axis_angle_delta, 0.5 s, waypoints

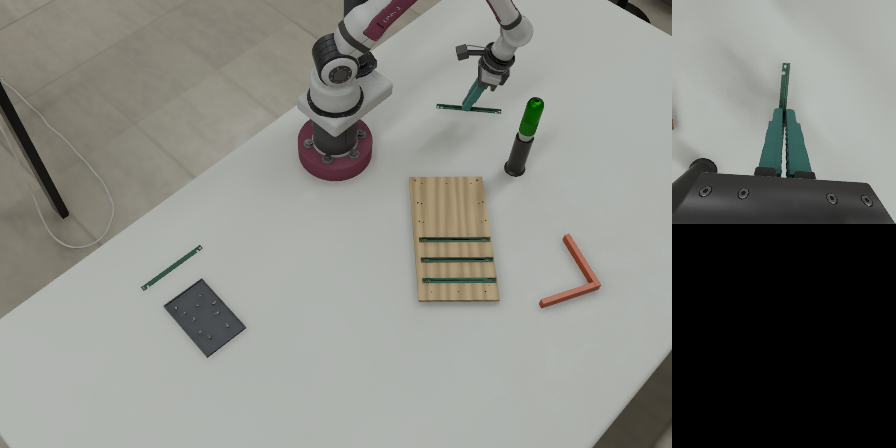R 147 287 56, -22 -15 -96, -62 79 2, 4. Camera 769 -769 1345, -39 39 -83, 71 71 0

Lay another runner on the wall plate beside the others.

position: 10.3 -18.1 -0.1; rotation: -0.16 -0.05 0.99 5.3; gripper: 0.4
